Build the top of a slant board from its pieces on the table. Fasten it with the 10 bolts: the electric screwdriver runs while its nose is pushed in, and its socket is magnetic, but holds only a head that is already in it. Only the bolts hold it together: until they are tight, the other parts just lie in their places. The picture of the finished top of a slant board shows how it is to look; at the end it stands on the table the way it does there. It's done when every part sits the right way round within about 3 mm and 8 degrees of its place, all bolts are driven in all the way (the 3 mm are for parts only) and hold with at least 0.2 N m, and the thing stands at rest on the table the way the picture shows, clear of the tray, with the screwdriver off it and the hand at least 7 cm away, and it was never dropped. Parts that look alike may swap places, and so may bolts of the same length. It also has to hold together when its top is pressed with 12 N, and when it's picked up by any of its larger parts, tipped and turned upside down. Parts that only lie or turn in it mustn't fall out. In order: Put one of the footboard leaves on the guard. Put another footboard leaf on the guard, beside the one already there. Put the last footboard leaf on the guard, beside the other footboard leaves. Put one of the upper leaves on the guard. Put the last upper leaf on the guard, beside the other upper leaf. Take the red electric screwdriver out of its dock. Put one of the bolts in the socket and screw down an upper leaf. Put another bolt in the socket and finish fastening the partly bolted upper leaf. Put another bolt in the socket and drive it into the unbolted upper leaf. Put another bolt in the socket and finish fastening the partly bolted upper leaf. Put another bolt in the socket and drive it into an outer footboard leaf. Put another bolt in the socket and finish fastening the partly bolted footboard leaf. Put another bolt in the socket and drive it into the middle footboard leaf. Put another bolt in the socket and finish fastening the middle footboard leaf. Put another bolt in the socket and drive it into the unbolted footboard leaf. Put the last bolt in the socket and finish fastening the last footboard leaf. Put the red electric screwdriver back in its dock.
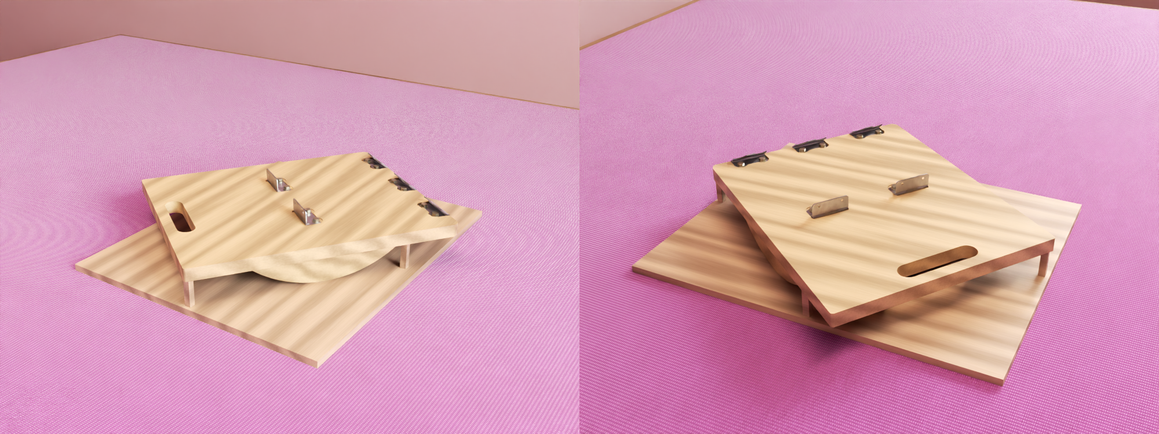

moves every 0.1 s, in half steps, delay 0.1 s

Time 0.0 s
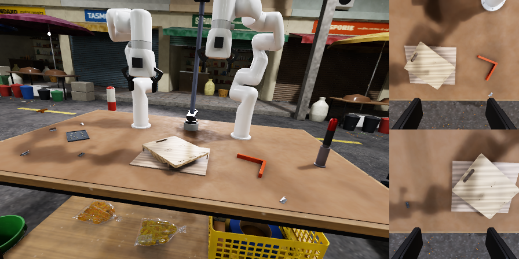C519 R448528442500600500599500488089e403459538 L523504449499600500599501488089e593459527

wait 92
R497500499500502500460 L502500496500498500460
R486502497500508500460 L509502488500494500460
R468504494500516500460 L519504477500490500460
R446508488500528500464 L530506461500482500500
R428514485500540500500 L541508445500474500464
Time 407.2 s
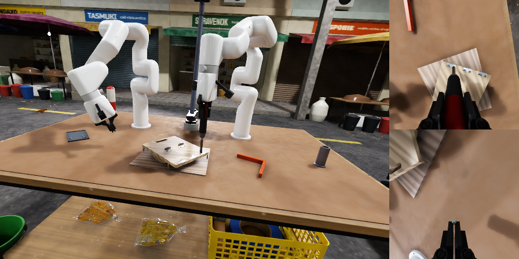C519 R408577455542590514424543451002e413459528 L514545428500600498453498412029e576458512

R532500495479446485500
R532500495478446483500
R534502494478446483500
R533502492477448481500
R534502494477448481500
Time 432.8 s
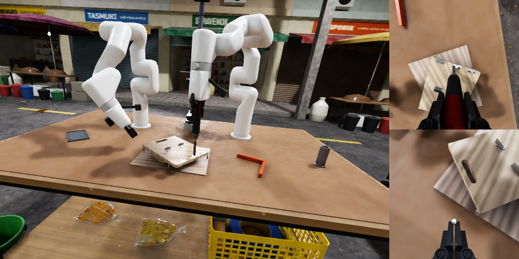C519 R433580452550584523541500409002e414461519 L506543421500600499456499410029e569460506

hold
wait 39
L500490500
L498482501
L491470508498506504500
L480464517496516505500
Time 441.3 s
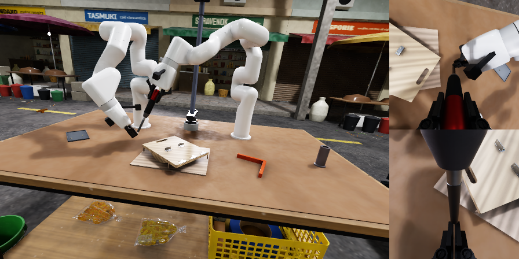C519 R433580452550584523542500409002e414460519 L455537462461590482409464518029e571458515

L499502498
L500502500
L500500500504490502500
L500500500511470507500
L500500500518456510500
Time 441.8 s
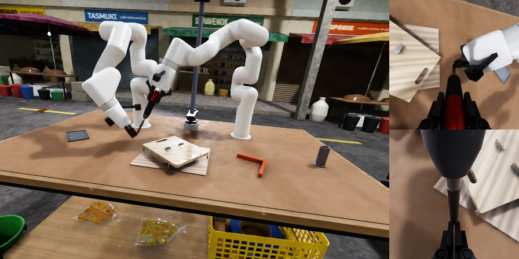C519 R433580452550584523542500409002e414460519 L454539462461590482408462512029e570459515

L502500499521450511500
L500498500521450511500
L500498500520450509500
L500498500521450511500
L500500500521450511500
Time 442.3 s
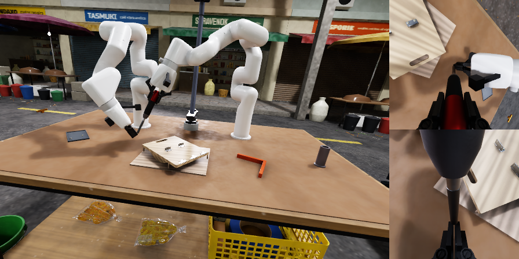C519 R433580452550584523542500409002e414460519 L455539462461590481418457462029e570459515

L500500500521450511500
L498498501520452509500
L500500500520452509500
L500500500521450511500
L502500499517460509500
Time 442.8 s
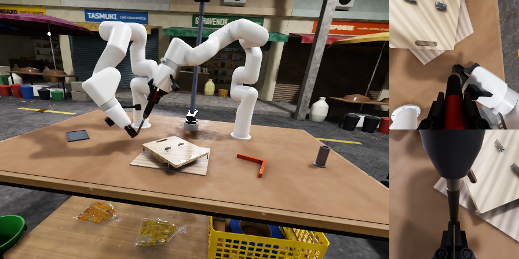C519 R433580452550584523542500409002e414460519 L455539462462590481450462422029e570459515

L502500499507484503500
L500500500497502499500
hold
hold
hold
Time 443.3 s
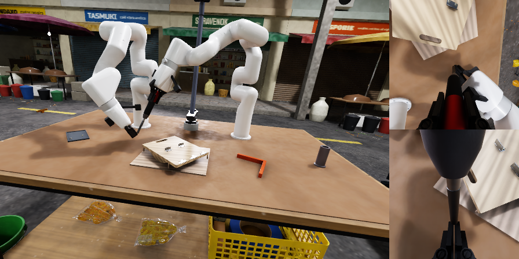C519 R433580452550584523541500409002e414460519 L455539462461590481459465416029e570459515

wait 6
R500500500500500500514
R500500500500500500503
R497496499 L502496499
R493490497 L506488499500500500500
R485484495504506502500 L517478490501500497500
R478482499509516506500 L534474475503500493500
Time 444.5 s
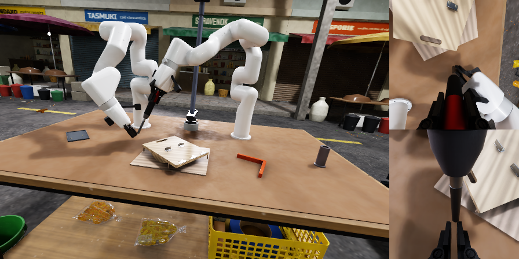C519 R433579451550584523541500409008e414460520 L456538461462590481459465416029e571458515

R473482502513526511500 L552474459505500490500
R468486505518538515500 L566478446508500486500
R465490507523546519500 L573482435509500483500
R464494510524552521500 L578484425510498482500
R468496512523554519500 L580492424509500480500
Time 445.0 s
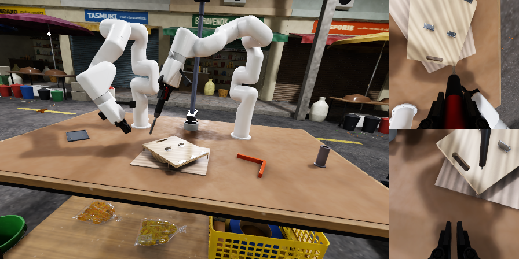C519 R425575452546586521513517402008e414459524 L470533449472595486456474414029e574458516

R467496511523554519500 L582496423509500480500
R468498510523554519500 L578500425509500480500
R467500511523556519500 L580506424509500480500
R466500509522556517500 L574514430508500481500
R467498511522554517500 L563520438507500484500
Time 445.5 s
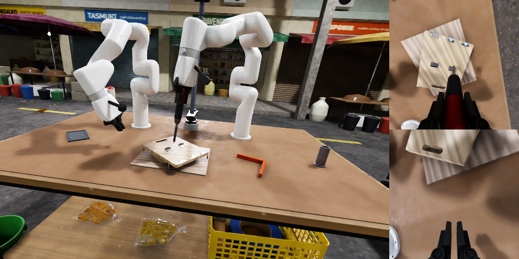C519 R416574455541589518459536416008e415458529 L491532428490599494452490413029e570459509

R465500512522556517500 L547524453504500488500
R465500512520558518500 L531528467502500492500
R464500510518558517500 L514524485502500496500
R466502509516556516500 L506518494
R467504511518556515500 L503508498
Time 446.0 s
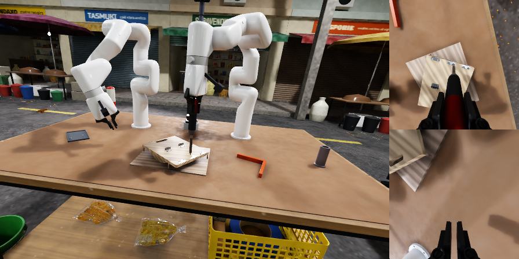C519 R406574458536592515418539458008e415458533 L502539417500600499452499412029e566461502

R467502511516556516500
R467502511516558516500
R465504512515560514500
R467504511514558512500
R467504511513558513500
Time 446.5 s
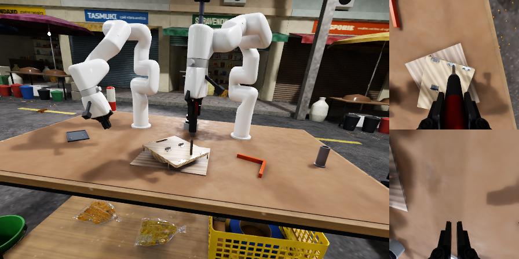C519 R397575462530595512405529514008e415458536 L503540417500600499452499412029e566461502

R468506512513558513500
R468508512513558513500
R467508511512560512500
R466506509510562513500
R467508511510560513500
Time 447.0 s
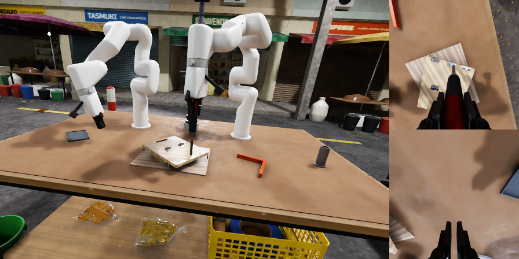C519 R388577465525597508426514566008e416458537 L503540417500600499452499412029e566461502

R467508511509558511500
R465508512509562511500
R468508510508560509500
R468510510508560509500
R467512511508562509500
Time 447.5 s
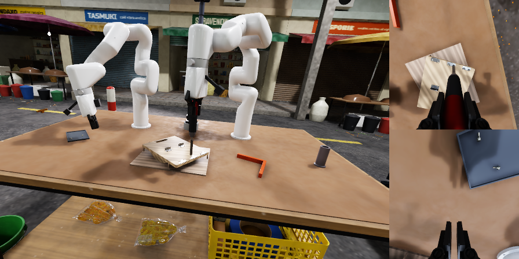C519 R379579468519598504474501596008e416458538 L503540417500600499452499412029e566461502

R468510510505560509500
R467510511503562510500
R467510511503562510500
R468512510504562507500
R468514510501564506500
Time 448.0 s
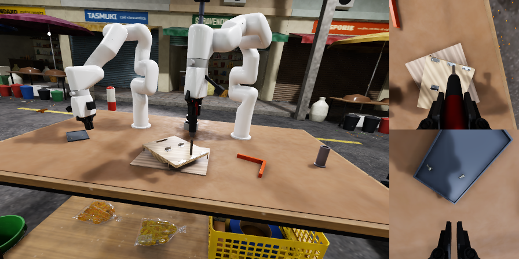C519 R370582471512599500532496595008e415458537 L503540417500600499452499412029e566461502

R468512510501562506500
R468512510501562506500
R467514508500562507500
R470518509499558505500
R472518508498552504500
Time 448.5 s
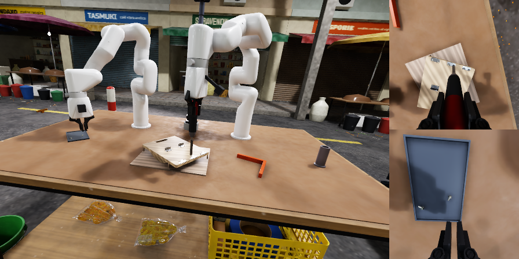C519 R361585473506600496580498560008e412458534 L503540417500600499452499412029e566461502

R477522509499544503500
R487524506499528503500
R492522502499516503500
R496518500
R498512501
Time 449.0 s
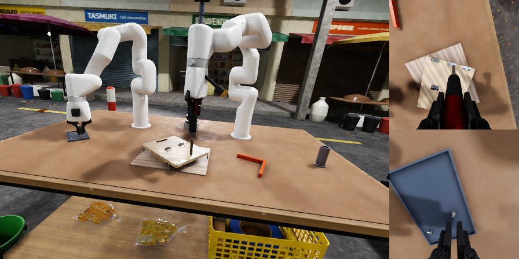C519 R356591475502600494596500529008e408459530 L503540417500600499452499412029e566461502

R500504500500500500500
hold
hold
hold
hold
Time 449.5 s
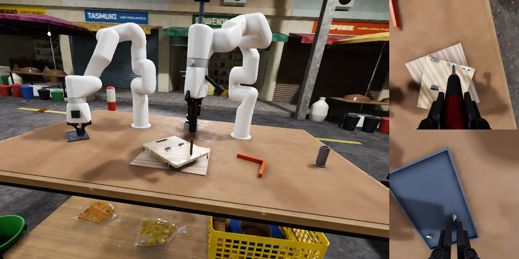C519 R356593475501600494596500528008e407459529 L503540417500600499452499412029e566461502

hold
hold
hold
hold
hold
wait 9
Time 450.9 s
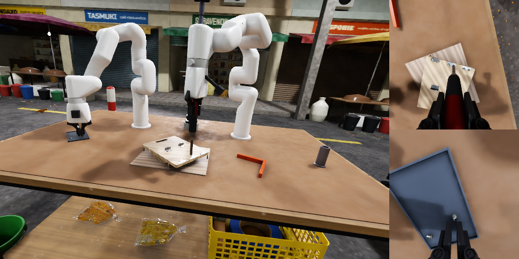C519 R356593475501600494596500528008e407459529 L503540417500600499452499412029e566461502

hold
hold
R500506500 L500502500
R501510502500502500500 L500504500
R501512502 L500506500
R500508500
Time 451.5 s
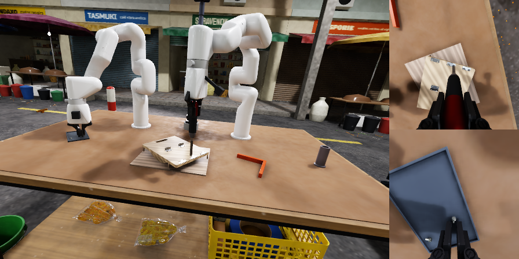C519 R356594475501600494596500528008e406459528 L503541417500600499452499412029e566461502

L500502500
R500502500 L500504500
L500504500
R500502500500500500495 L500504500
L499506503
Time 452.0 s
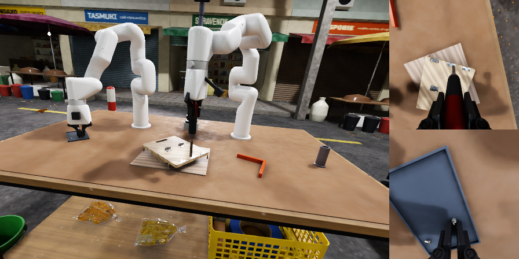C519 R356595475501600494596500528008e406460527 L503542417500600499452499412029e566461502

L499510503
R500502500500500500490
R500496500
hold
R500502500
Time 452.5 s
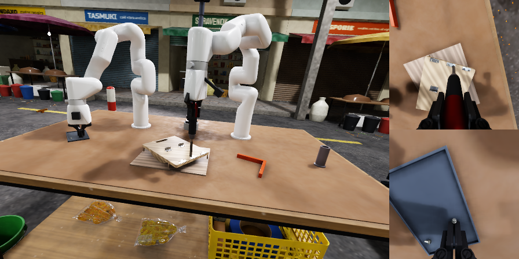C519 R356595475501600494596500528002e406459527 L503542417500600498452499412029e566461502

hold
R500502500
hold
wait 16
L501506502
L501502502
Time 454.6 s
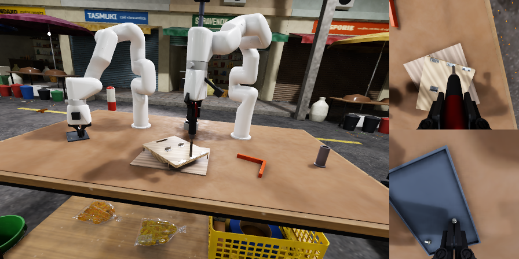C519 R356595475501600494596500528002e405460527 L503542417500600498452499412029e566461502

L501498502
L501496502
L500494500
L499492498
L499492498
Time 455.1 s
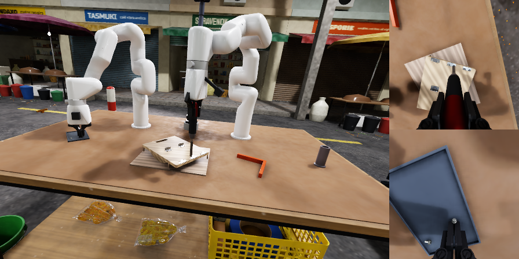C519 R356595475501600494596500528002e405460527 L503542417500600499452499412029e566461502

hold
hold
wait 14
L501498502
hold
L500500500
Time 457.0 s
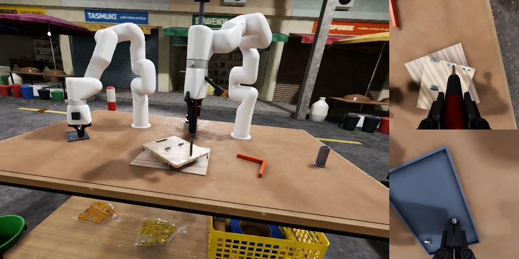C519 R356595475501600494596500528002e405460527 L503541417500600499452499412029e566461502

hold
L500502500
L500504500
L500506500
L500504500
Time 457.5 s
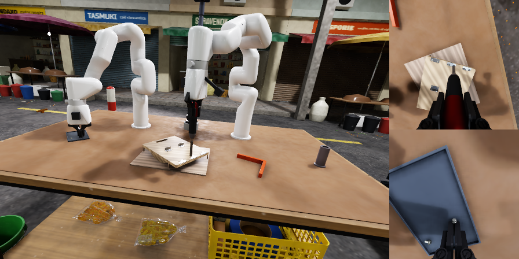C519 R356595475501600494596500528002e405460527 L503542417500600499452499412029e566461502

L498504501
L498504501
hold
hold
hold
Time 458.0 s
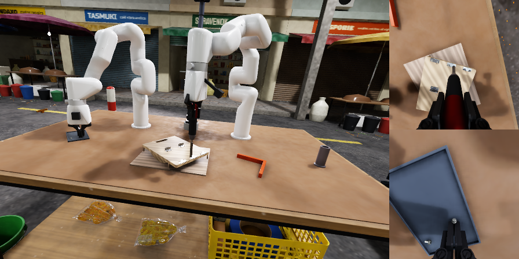C519 R356595475501600494596500528002e405460527 L503543417500600499452499412029e566461502

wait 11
R500496500
R500490500 L501502502
R503480498500494500500 L503506501
R508474498501484497500 L503508501
R514470496501472497500 L500510500
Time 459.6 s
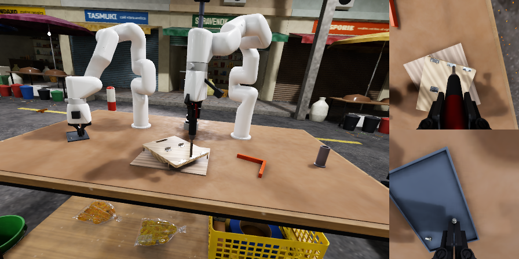C519 R356593475501600494596500529002e407459529 L503543417500600498452499412029e566461502

R522474494502460496500 L501510502
R527480491503448493500 L501510502
R529486490502442492500 L501510502
R532488490501440490500
R532488490499440491500 L501510502
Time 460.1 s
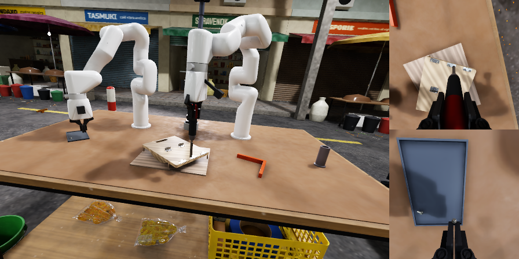C519 R362587473508600497576496565002e411458533 L503544417500600499452499412029e566461502

R531488489498438489500
R534492491498438489500
R533490489496440489500 L503510501
R532490490496440489500
R532492490494440487500
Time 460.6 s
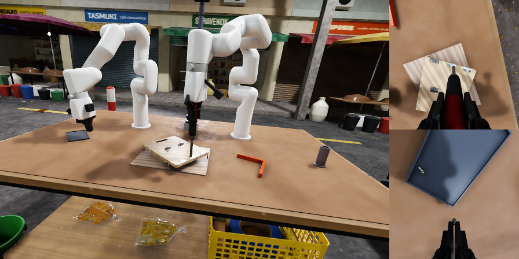C519 R371584470517599502527493596002e413458534 L503544417500600499452499412029e566461502

R533494489493440488500 L501510502
R532492488492440486500
R532492490492440486500 L501510502
R533492492491440485500
R532492490488442484500 L500510500
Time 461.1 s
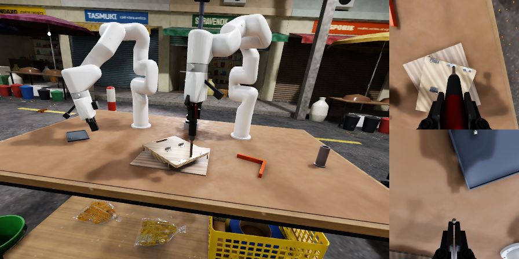C519 R380582467525596508469500595002e413458533 L503544417500600499452499412029e566461502

R533494489488442484500
R533494489488442484500 L501510502
R533494489485442483500
R532496490484444482500
R534496491484442482500
